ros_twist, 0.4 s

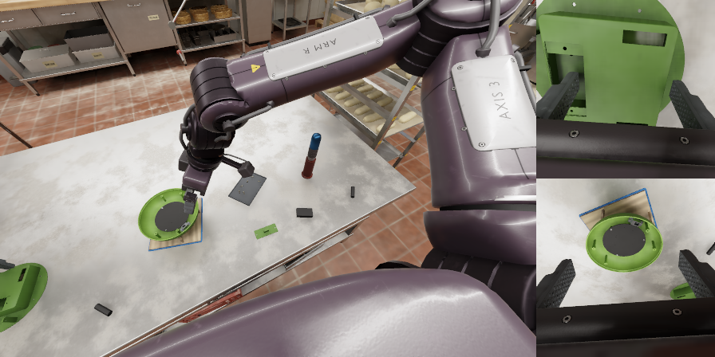R 444 58 261, 16 34 -93, -91 42 0, 110. L 453 670 39, -1 0 -100, 100 1 -1, 96. Base. Head -18 53. Camera 126 -20 672, 57 -19 -80, -31 -95 0

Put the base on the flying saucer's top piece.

right_twist: {linear: {x: 0.000, y: 0.000, z: 0.000}, angular: {x: 0.00, y: 0.00, z: 0.00}}
right_gripper: {position: 0.110}
left_twist: {linear: {x: 0.000, y: 0.001, z: -0.008}, angular: {x: 0.00, y: 0.00, z: 0.00}}
left_gripper: {position: 0.096}
cmd_vel: {linear: {x: 0.000, y: 0.000}, angular: {z: 0.000}}
head: {pan: 0.00, tilt: 0.00}
